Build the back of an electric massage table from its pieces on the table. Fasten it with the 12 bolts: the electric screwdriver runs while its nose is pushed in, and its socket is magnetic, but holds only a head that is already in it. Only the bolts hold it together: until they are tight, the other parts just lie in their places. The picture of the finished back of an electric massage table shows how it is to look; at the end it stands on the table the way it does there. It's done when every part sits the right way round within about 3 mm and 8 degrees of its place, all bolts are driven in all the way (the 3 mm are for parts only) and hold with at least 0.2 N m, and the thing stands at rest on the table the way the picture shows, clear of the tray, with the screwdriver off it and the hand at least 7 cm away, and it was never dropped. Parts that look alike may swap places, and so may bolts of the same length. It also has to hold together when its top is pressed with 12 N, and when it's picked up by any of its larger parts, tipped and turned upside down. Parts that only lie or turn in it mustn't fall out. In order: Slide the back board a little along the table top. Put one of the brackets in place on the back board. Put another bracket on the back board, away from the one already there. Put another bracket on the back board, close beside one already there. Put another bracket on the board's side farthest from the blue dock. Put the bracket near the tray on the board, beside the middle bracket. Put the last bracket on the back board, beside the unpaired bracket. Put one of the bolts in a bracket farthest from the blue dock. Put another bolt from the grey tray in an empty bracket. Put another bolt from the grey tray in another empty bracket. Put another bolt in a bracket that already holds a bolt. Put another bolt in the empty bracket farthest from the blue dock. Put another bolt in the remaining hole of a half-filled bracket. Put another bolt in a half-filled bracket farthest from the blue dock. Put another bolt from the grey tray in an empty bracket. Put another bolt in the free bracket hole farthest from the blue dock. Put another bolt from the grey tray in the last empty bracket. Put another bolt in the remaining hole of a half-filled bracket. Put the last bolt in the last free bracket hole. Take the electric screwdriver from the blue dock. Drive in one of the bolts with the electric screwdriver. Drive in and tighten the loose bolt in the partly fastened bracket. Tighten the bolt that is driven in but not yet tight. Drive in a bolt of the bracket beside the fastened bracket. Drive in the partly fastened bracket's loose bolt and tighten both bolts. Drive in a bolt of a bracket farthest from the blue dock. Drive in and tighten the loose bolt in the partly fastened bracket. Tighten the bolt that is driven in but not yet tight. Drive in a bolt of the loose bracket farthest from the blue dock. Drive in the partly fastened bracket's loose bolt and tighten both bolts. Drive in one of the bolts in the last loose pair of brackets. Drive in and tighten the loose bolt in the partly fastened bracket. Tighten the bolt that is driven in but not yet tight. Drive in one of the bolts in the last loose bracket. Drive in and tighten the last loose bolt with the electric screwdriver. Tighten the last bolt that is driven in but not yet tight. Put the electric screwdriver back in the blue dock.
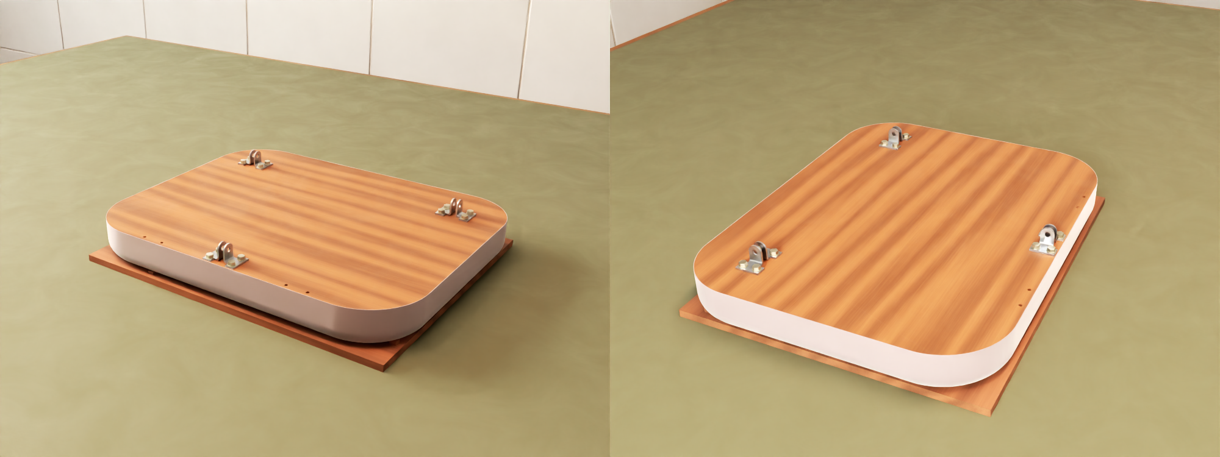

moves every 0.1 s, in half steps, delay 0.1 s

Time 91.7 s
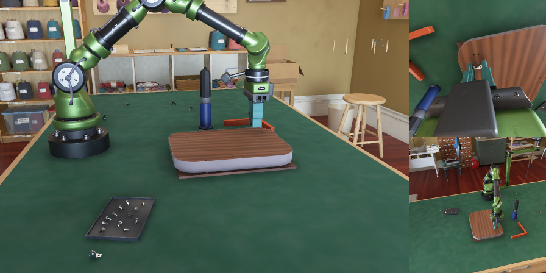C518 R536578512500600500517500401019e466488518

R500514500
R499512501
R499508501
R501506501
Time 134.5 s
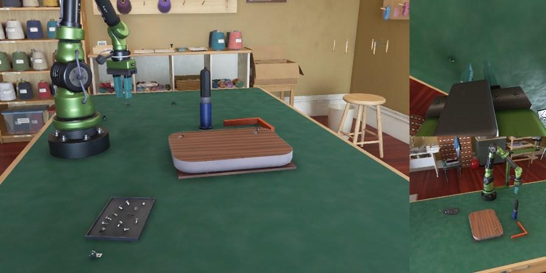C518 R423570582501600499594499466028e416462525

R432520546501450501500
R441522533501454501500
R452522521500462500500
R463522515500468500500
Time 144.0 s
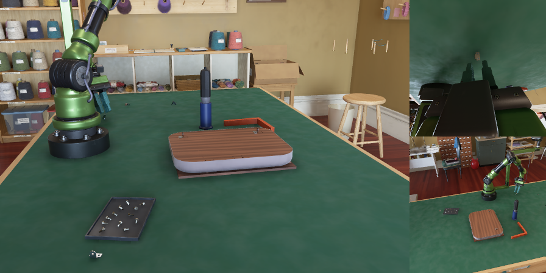C518 R407585586532591472565500576022e426480558

R500510500
R501510499500504500500e509510508
R501510499
R500510500e512512508
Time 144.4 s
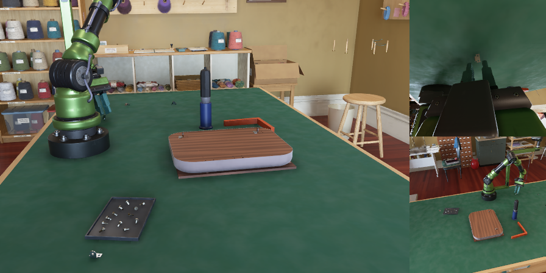C518 R407586586531591472567500575022e427482560

R500512500
R500510500500502500500
R500508500
R500508500
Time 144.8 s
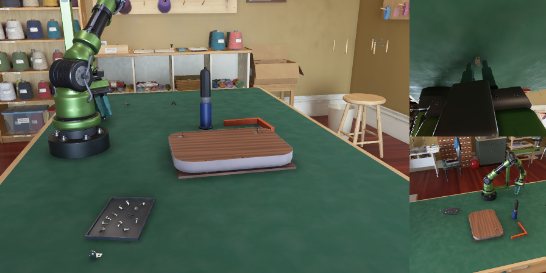C518 R407589586531591471567500574022e428484561

R500506500
R500504500
hold
R500502503
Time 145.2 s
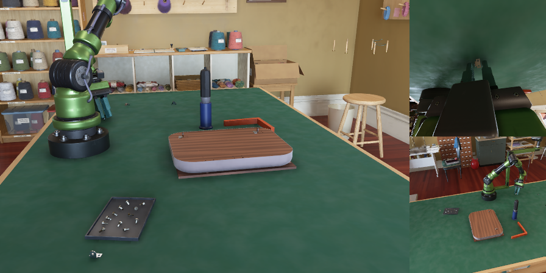C518 R407590586531591471567500574022e428484562

hold
hold
R500500500500500500494
hold
hold
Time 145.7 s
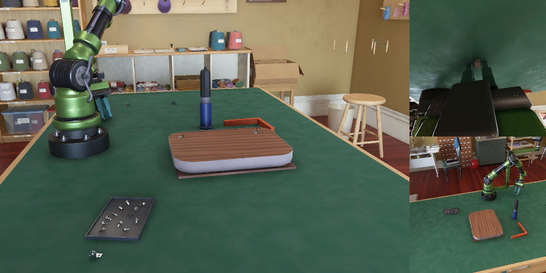C518 R407590586531591471567500574022e428485562

hold
R500500500500500500494
hold
R500500500500500500496
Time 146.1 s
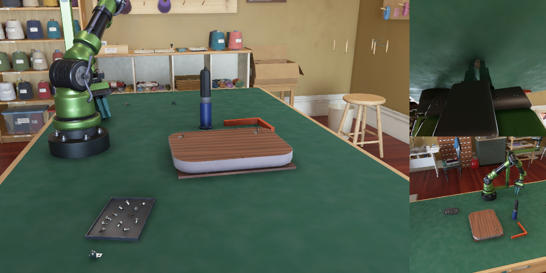C518 R407590586531591471567500574012e428485562

hold
R500500500500500500496
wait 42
R500496500
R500488500
R503476497e506488484
R509466490500504500500
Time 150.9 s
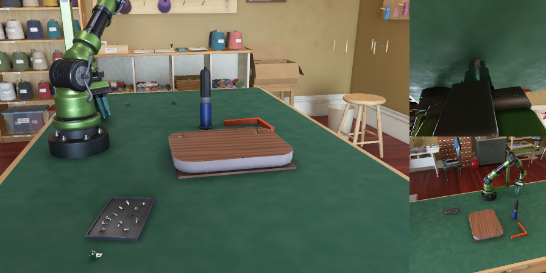C518 R407587586531591471567500574012e429483561

R520458478500510500500
R538454461500514500500
R554452449500518500500
R566452441499520499500
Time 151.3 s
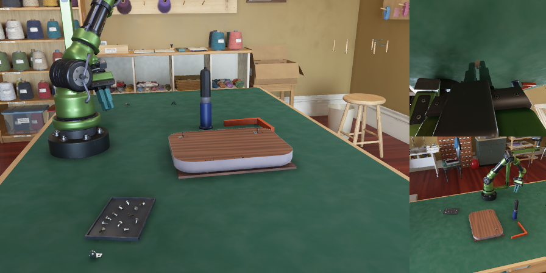C518 R415578579528591469574500567012e431474548

R573460437499520499500
R575470435499518499500
R575478435499518499500
R577480435500518500500
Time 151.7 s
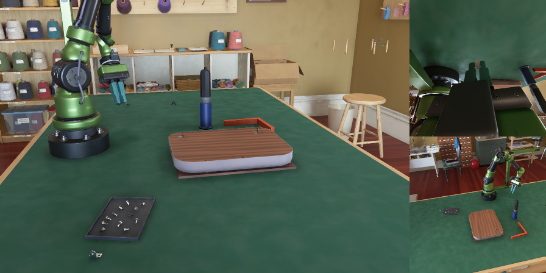C518 R431571565524591465583500556012e427465530

R579482436500518500500
R576484437499516499500
R572488435499516499500
R570490434499516499500
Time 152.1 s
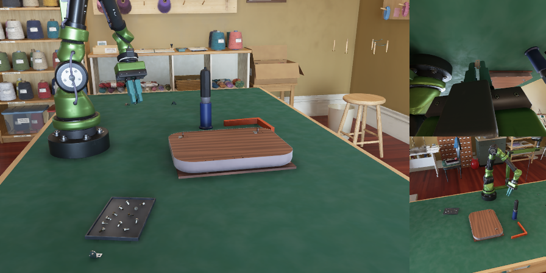C518 R447568551519591462589500545012e419462519

R572492435500516500500
R575492438500516500500
R576492437499516499500
R576492434499516499500
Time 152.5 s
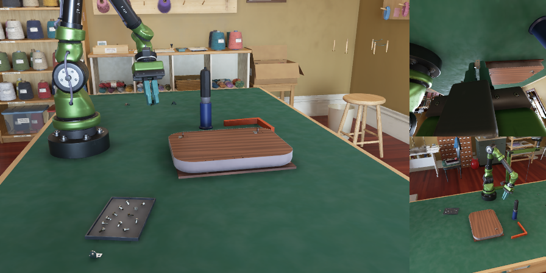C518 R462566537514591460594500534012e418461516

R577496429499516499500
R580498429499514499500
R581498431499514499500
R582498433499516499500
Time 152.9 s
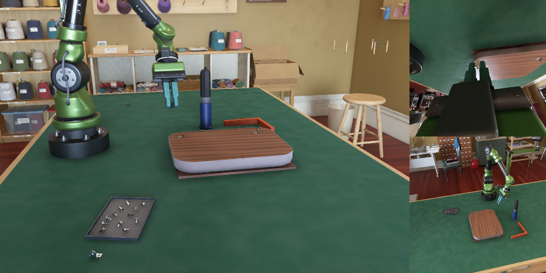C518 R479565522509591459597500523012e425462513

R579500434500516500500
R576504434500516500500
R576506434499516499500
R577510435499516499500e561526471
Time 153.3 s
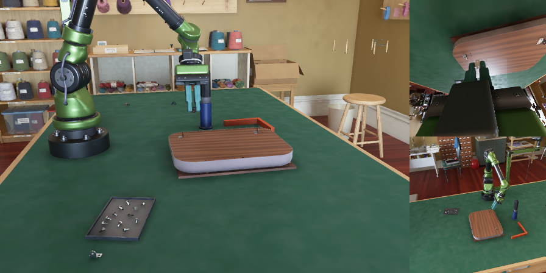C518 R495566508504591458599501510012e437466509

R577512435500516497500
R575508435501516499500
R575506435500518500500
R573510437499518499500
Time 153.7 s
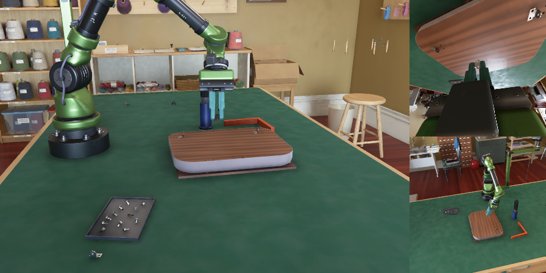C518 R512568494498591458600501497012e449473503

R572514438499518499500
R572516438499518499500
R569520441499516499500
R560520449500514497500
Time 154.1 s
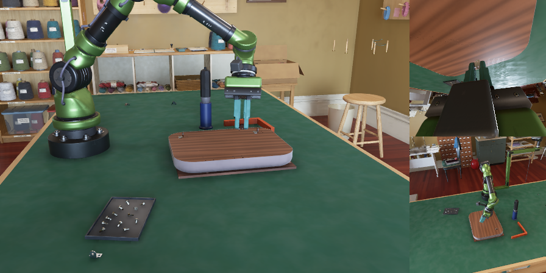C518 R527571480493590458599501484012e462484499

R547520459501514499500
R534522471500512500500
R525522482500508500500
R516520488499506499500
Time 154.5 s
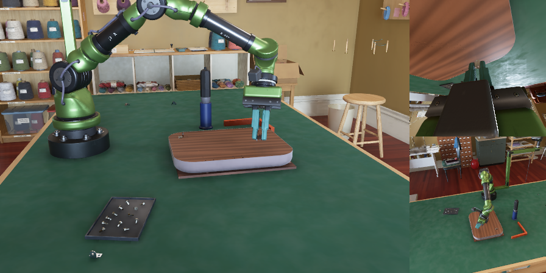C518 R534575474489591459597501476012e468492497

R508518494
R503514500
R500512503
R499510501
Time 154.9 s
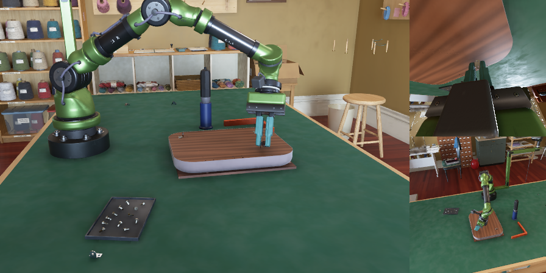C518 R536579473489590459597500474012e471496497

R499506501
hold
hold
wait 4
R500500500500502500518
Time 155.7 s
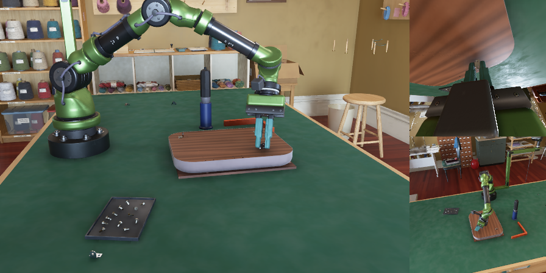C518 R536580473489590459597500474012e471496497

hold
hold
hold
hold
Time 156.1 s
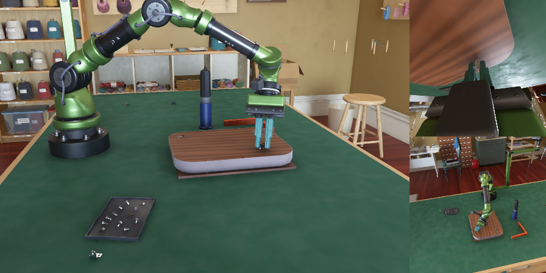C518 R536580473489590459596500473028e471496497

hold
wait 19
R500494500
R501486499500500500503
R507476498507498498500
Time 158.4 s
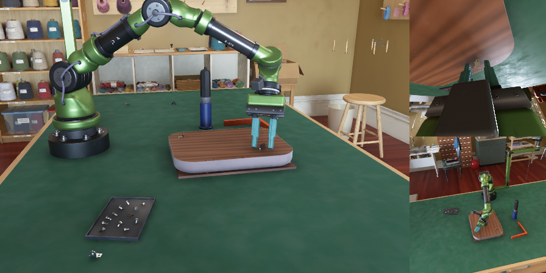C518 R536579473489590459596500473030e471495497

R511470499517500496500
R512476505528500493500
R511488512539500489503
R508498515540500488495
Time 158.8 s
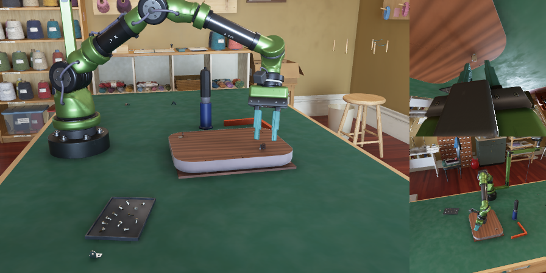C518 R538574474493596473597500474033e468493491

R501502514536500490500
R494508513528498493500
R492512509520500496505
R493512505510500498500
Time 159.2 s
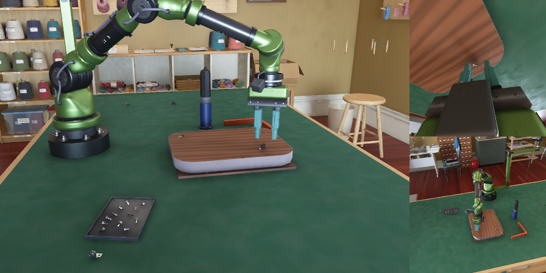C518 R538575476499600497597500474028e464493483

R496506502
hold
hold
hold
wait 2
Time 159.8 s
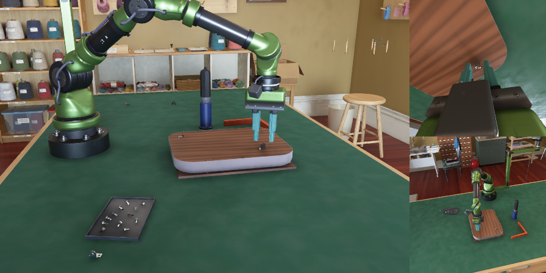C518 R537576477500600500597500474028e464492482

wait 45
R500494500
R500484500501500499494
R500476500510500498500
R499476501521500495500e483500468
R499484501539500489500
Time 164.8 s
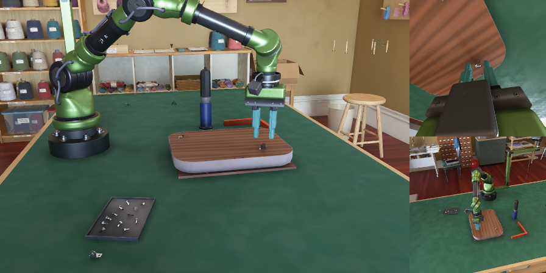C518 R537572477501600505597500474022e462491480

R500490500556500486500
R500492497566500484500
R498492496570500482500e478546429
R497494497570500482500e487548445
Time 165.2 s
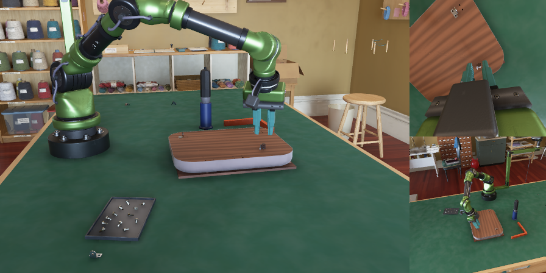C518 R537570477511589544597501474022e456499464

R497494497567500482500e496554456
R498496496560500484500e502558464
R498500496554500484500e508560473
R500506497543498488500
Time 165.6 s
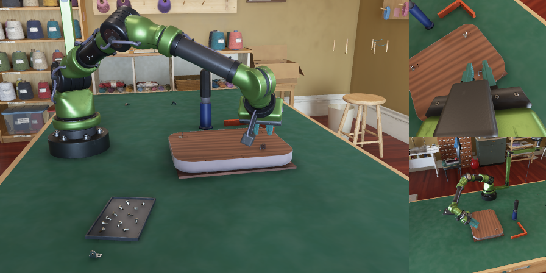C518 R536569476521557579597501475022e457511456

R500510500533498490500e514554488
R501516501521498495500
R500522503510496498500
R499518501
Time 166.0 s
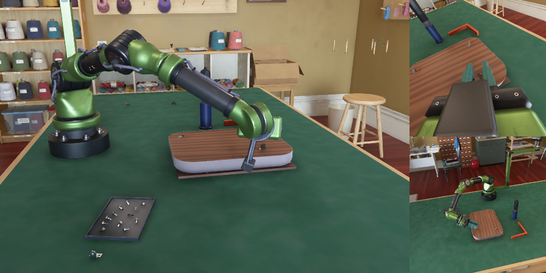C518 R536572476522537590597500476022e459520455

hold
hold
hold
hold
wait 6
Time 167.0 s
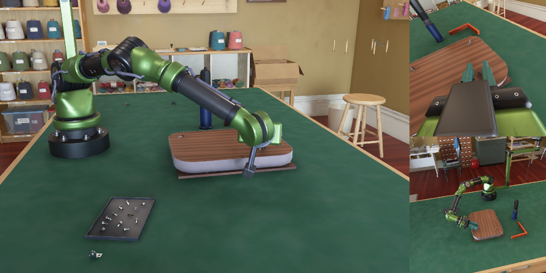C518 R536573476521537590597500477022e459521454

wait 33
R500498500
R500492500
R500484500500502500500
R500482500500514500500e488454505
R501486501499530501500e477424511
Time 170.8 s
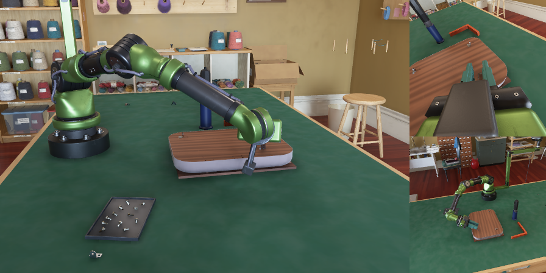C518 R536570476525537590596500473022e458517455

R500494500494542503500e471406523
R499500499490548505500e472400537
R499506499485548508500e483408555
R500508500482544511500
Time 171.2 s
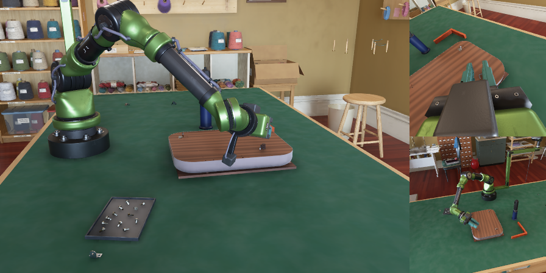C518 R536570476551544574582500443022e453497462

R501508501484536512500e491442551
R501508501486530512500
R501510501491522510500
R501512501493518507500
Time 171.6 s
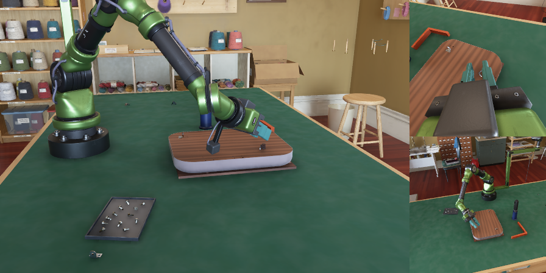C518 R536572476562555556567500426022e451487471

R500510500
hold
R500500500500500500500
hold
R501500501
hold
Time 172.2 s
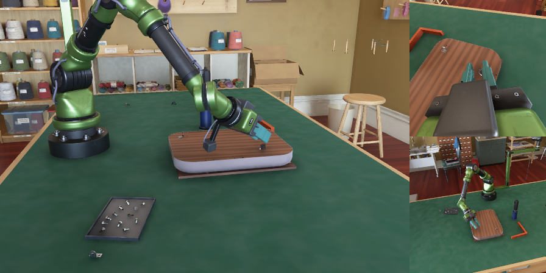C518 R536573476563557552564500423022e451486472

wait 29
R500498500
R500490500
R500484500501496499500
R499486499504482496500
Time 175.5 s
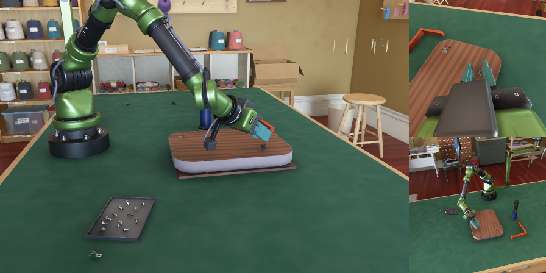C518 R536572476563557553564500424022e451485473

R499490499508468494500
R500494500511458491500
R500500500512454489500
R500504500514454491500
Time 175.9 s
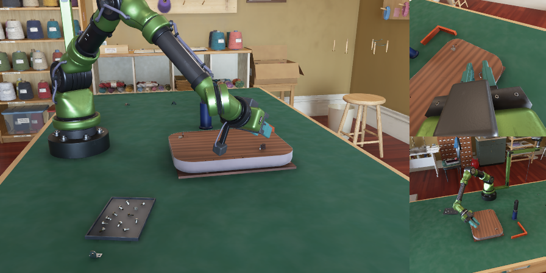C518 R536570476548549573583500445022e455495465

R500504500514458494500
R500506500512464495500
R500508500511470497500
R500510500508476497500
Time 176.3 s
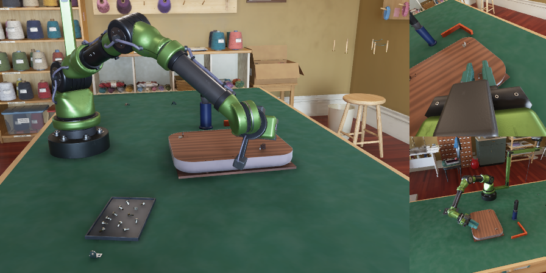C518 R536572476528540587595500470022e461512460

R499510499506484497500
hold
R500502500501498501500
hold
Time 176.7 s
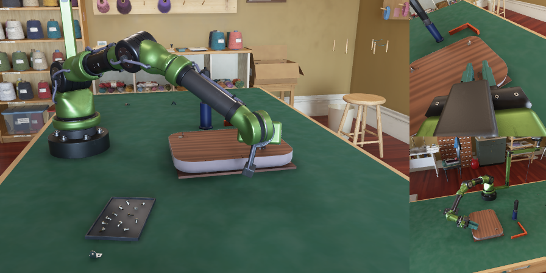C518 R536573476521537590597500477022e463518459

R500500500500500500500
hold
hold
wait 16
R501506501
